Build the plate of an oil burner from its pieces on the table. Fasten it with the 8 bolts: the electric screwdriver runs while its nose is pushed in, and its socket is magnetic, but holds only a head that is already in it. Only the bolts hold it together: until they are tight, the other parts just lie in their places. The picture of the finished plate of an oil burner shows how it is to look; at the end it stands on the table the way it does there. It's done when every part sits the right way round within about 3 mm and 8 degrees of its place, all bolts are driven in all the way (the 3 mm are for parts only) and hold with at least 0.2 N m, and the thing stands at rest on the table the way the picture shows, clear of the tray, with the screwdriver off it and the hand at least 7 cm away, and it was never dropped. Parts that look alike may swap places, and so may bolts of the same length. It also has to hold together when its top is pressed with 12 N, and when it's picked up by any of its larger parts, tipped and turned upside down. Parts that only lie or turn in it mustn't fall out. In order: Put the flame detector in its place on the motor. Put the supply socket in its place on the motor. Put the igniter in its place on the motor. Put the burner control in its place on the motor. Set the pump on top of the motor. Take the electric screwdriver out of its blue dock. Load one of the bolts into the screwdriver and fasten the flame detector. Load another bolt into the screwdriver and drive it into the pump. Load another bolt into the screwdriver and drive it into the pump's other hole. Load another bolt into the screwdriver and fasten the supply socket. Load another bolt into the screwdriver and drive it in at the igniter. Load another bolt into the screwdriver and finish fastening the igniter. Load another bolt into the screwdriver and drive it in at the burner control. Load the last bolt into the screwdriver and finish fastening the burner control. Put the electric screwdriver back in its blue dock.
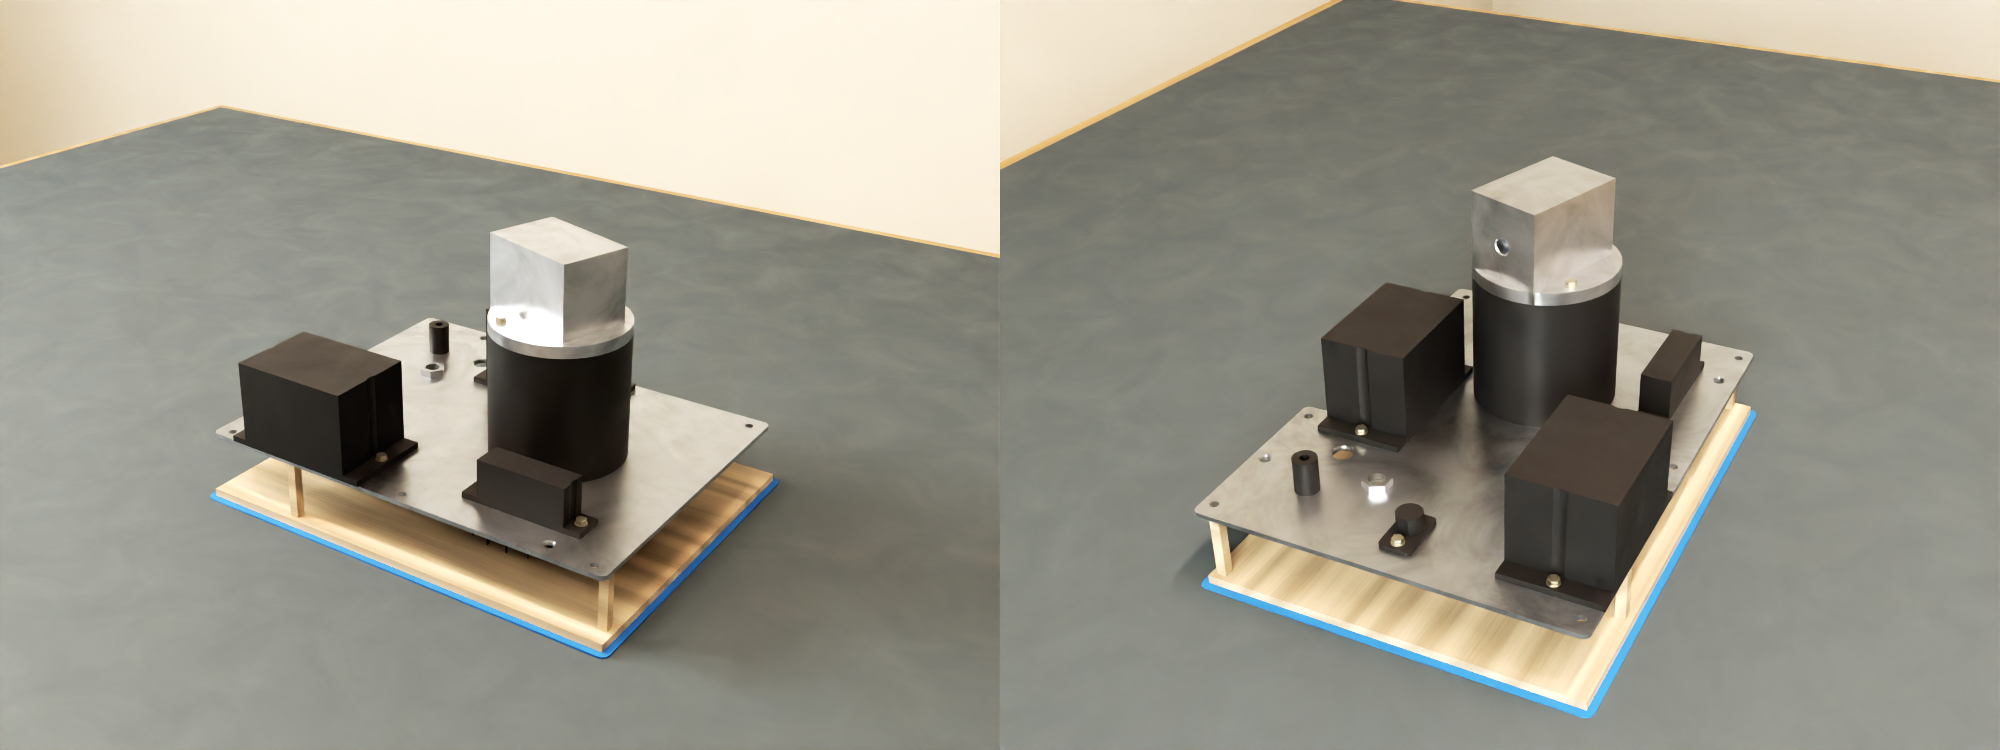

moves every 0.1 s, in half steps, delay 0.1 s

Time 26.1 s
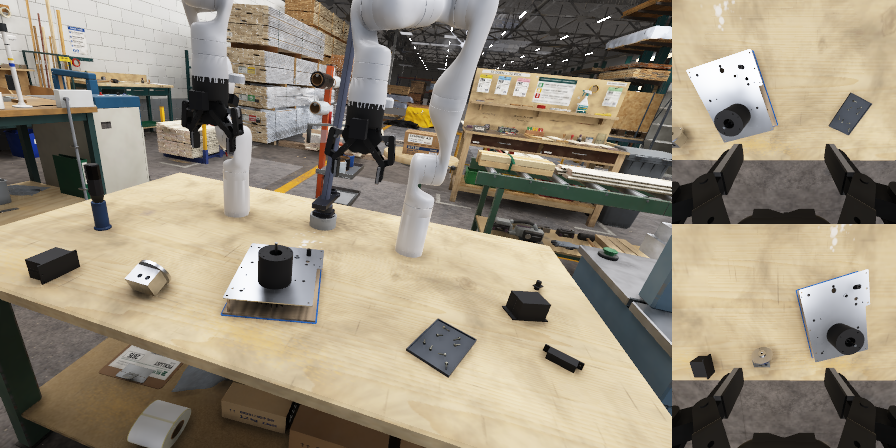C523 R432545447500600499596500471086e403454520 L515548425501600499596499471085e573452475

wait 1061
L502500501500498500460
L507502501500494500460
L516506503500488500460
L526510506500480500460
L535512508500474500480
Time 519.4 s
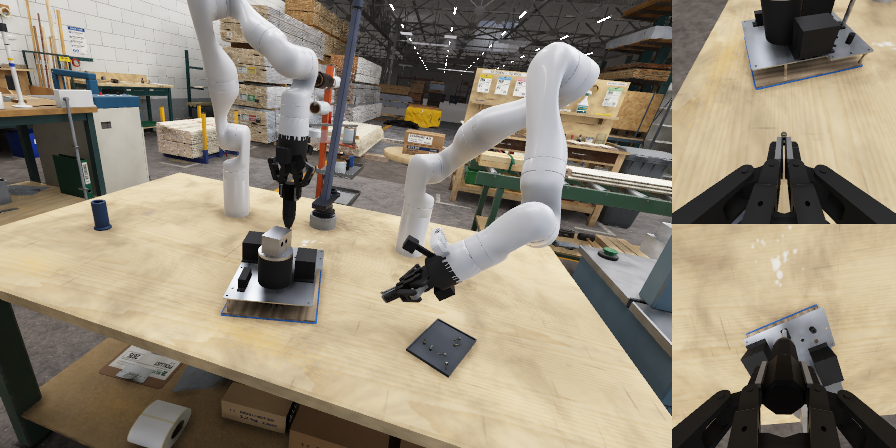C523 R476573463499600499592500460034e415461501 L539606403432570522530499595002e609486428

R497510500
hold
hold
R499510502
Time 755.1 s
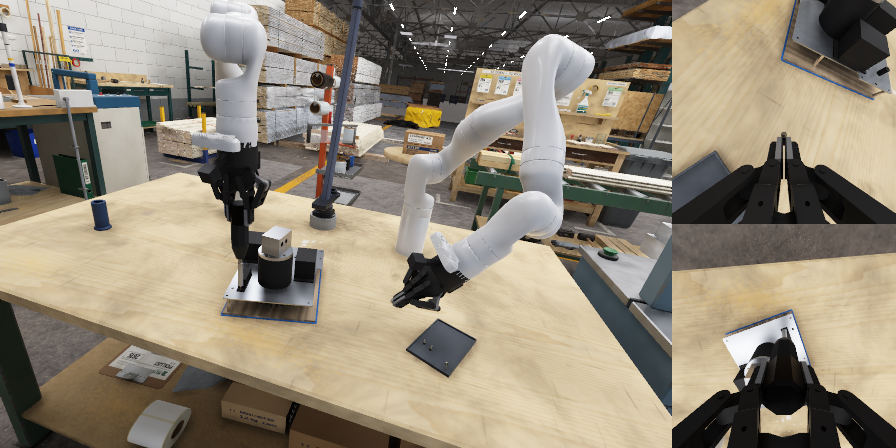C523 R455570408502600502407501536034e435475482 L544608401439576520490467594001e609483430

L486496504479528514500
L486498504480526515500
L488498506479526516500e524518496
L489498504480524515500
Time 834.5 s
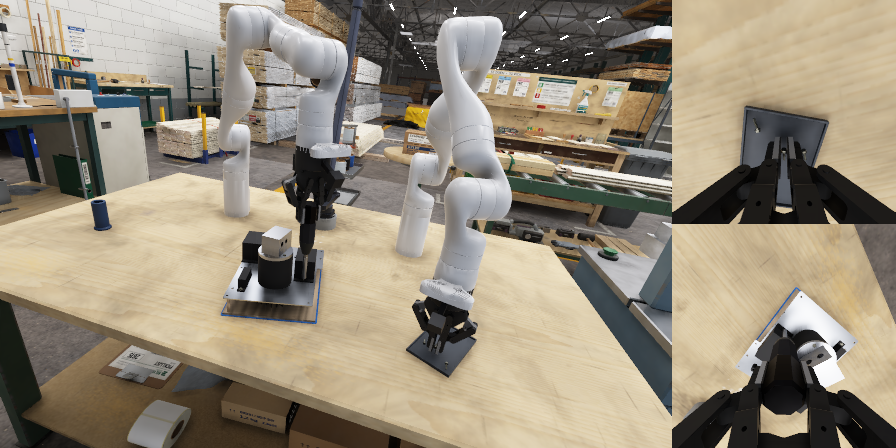C523 R491572423500600502420501440034e444476484 L563621381500600501415499553006e561478429

R499512502 L500508500
L501506498
L501502498500500500505
R499512502 L500500500
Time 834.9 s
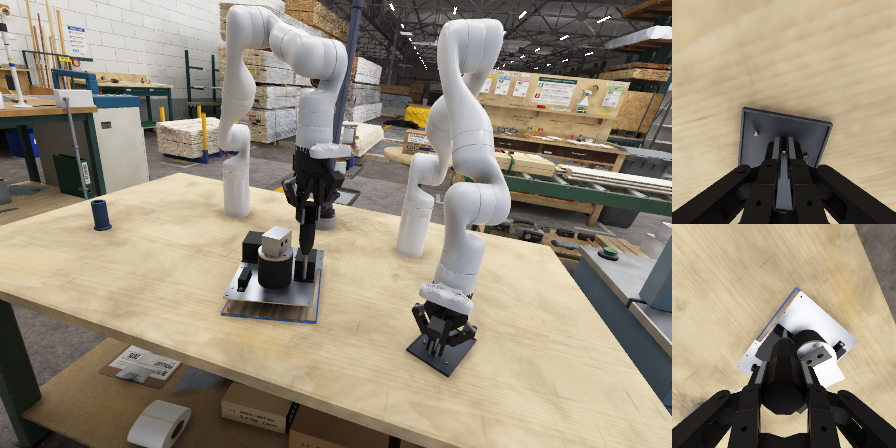C523 R491572423500600502420501440034e444476484 L563622381500600501415499553006e561479428

hold
hold
hold
hold
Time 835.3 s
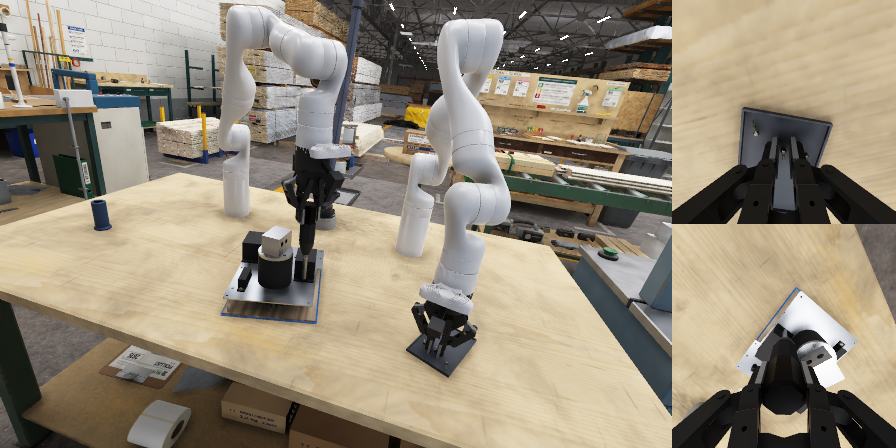C523 R491572423500600502420501440034e444476484 L563622381500600501415499553011e561478428

R499512502
L500494500
L502484501
L505478507
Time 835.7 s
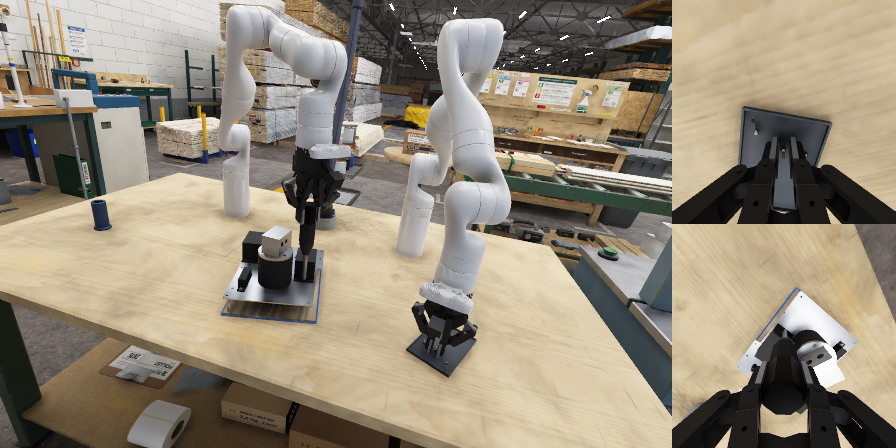C523 R491572423500600502420501440034e444476484 L563621381500600501415499553011e561478429

R499512502 L510478516500500500503
L514482521500500500503
L512486517500500500503
R499512502 L506494512502500501495
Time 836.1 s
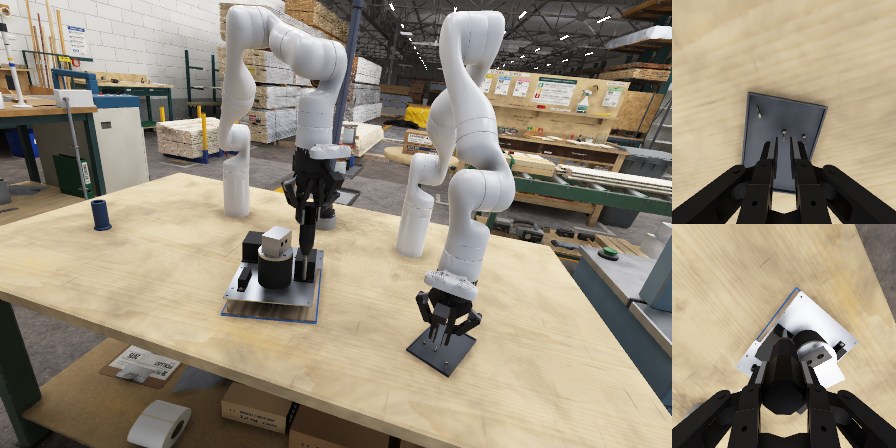C523 R490572423500600502420501440034e444476484 L565617385500600501415499553014e563474433

hold
hold
R499512502
hold
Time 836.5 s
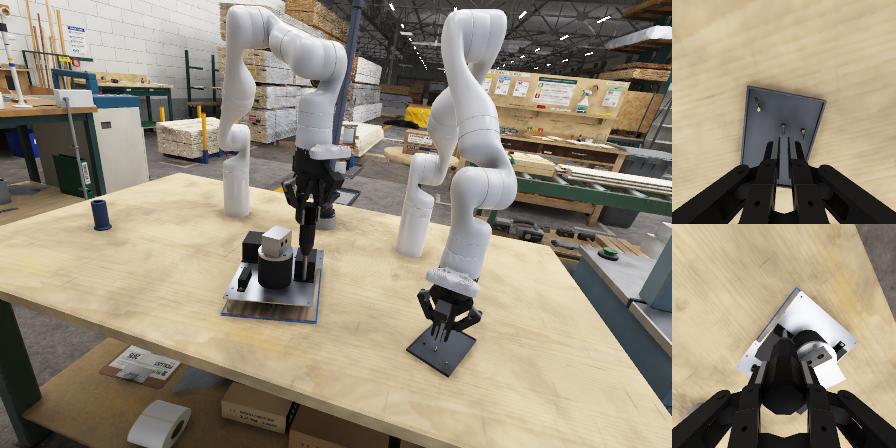C523 R491573423500600502420501440034e444476484 L566616385499600501415499553008e563473434

hold
R499512502
hold
hold
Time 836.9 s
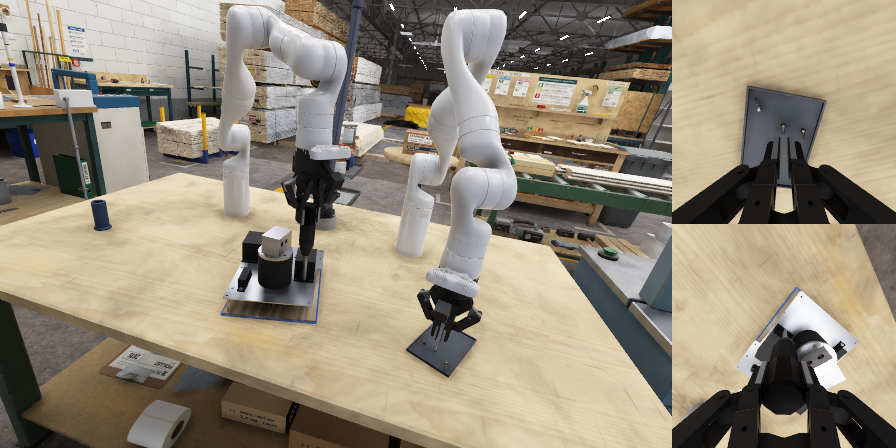C523 R491573423500600502420501440034e444476484 L566616385499600501415499553008e563473434

R499512502
hold
hold
R499512502
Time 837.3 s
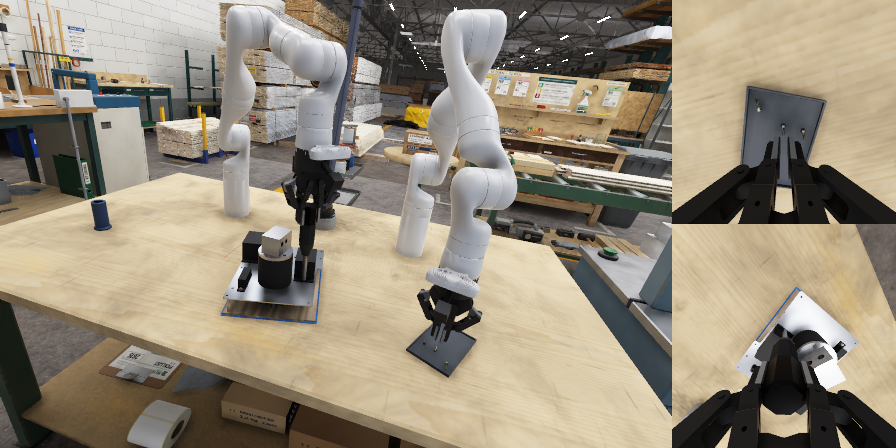C523 R491573423500600502420501440034e444476484 L566616385499600501415499553008e563474434

hold
hold
R499512502
hold
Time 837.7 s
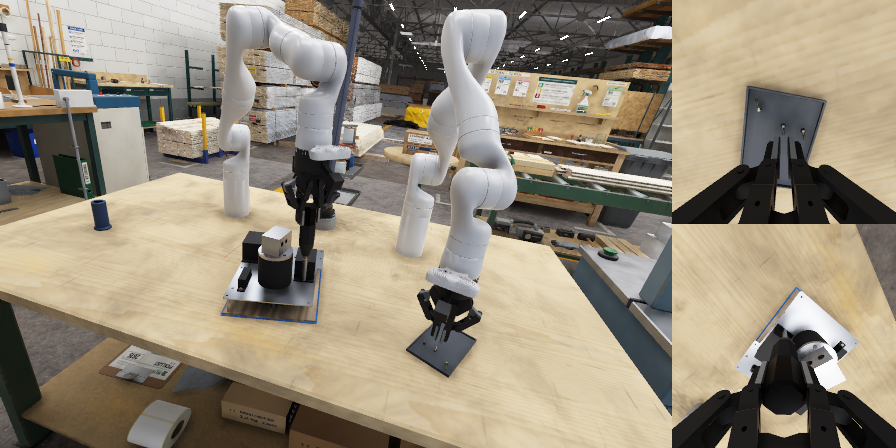C523 R490573423500600502420501440034e444476484 L566616385499600501415499553008e563474434

R499512502
hold
hold
hold
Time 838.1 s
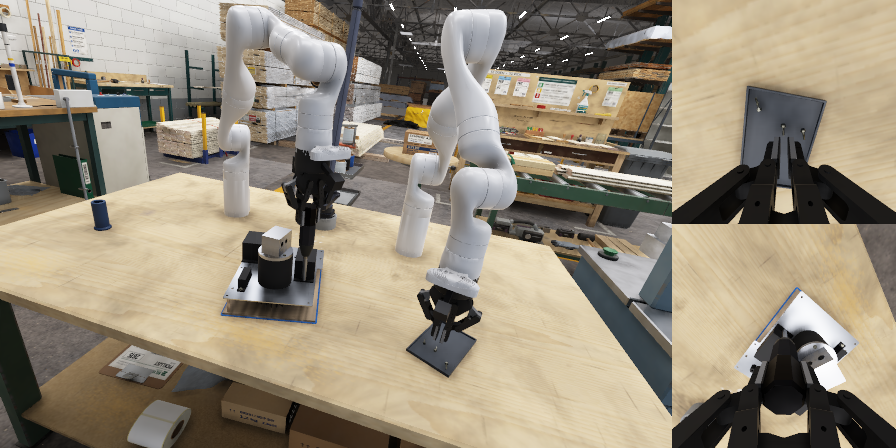C523 R491573423500600502421501439034e444476484 L566616385499600501415499553008e563474434

hold
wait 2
R500510500
R500504500
R500502500
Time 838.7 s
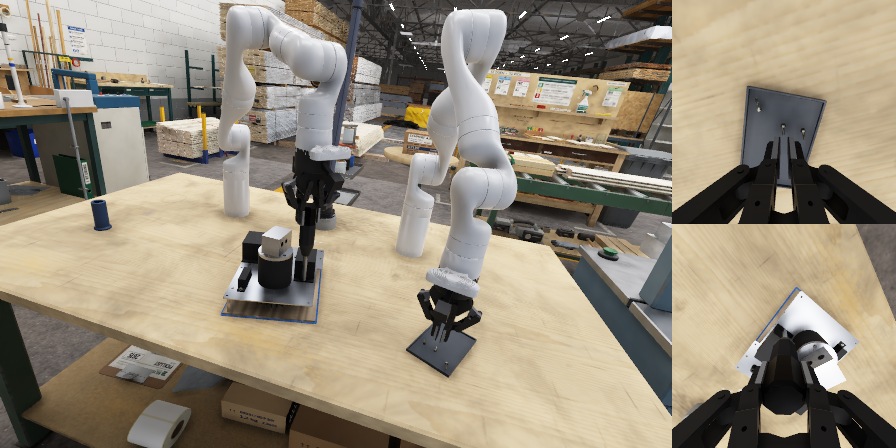C523 R491573423500600503420501440034e445476484 L566616385499600501415499553008e563474434

R500500500
R500500500
hold
hold
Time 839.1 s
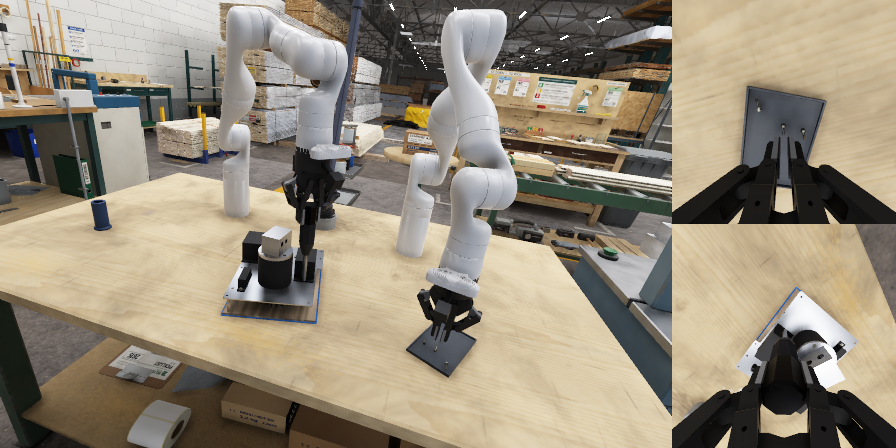C523 R491572423500600503420501440034e445476484 L566616385499600501415499553008e563474434

hold
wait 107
R500494500 L500502500
R500482500 L500504500
R500464497 L502510501
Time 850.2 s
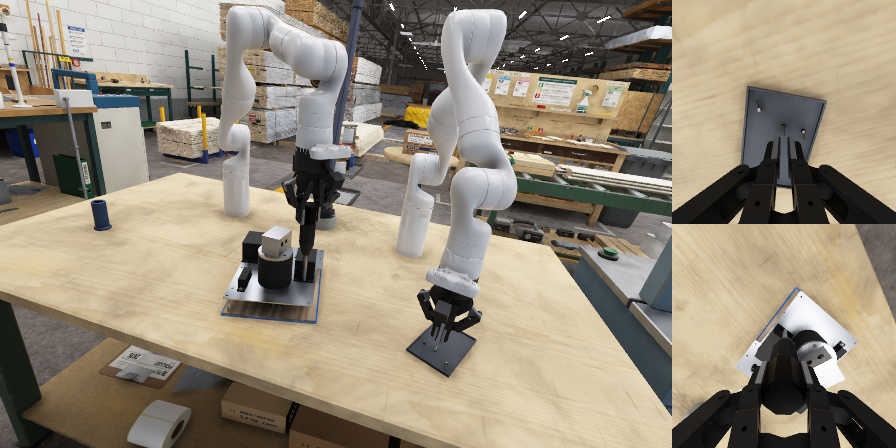C523 R491572423500600503420501440034e444476484 L566617385499600501415499553008e563474433

R499440492 L502514501
R503442487500500497500 L502518501500498500500
R506454487498500493500 L500518500
R513468487496500486500 L500516500
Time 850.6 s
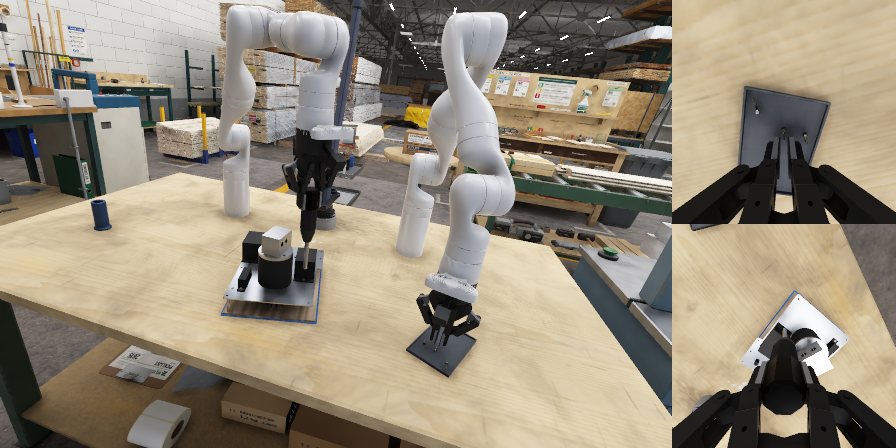C523 R491561421502600502420503440034e444475484 L566620385499600501415499552008e563476431

R520478485492500478500 L500512500
R524492486491500472500 L501508498
R526502487491500470500 L500506500
R527506489490500468500 L500504500
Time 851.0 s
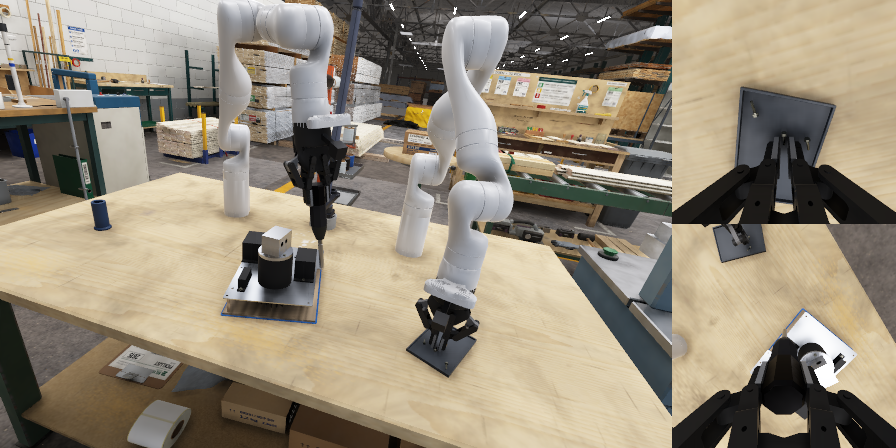C523 R496560418521598497422514439034e436471487 L566622385499600501415499552008e563477430

R529508490490500468500 L500504500500500500492
R527512489490500471500
R527514489490500471500
R527516489491500472500 L499498502
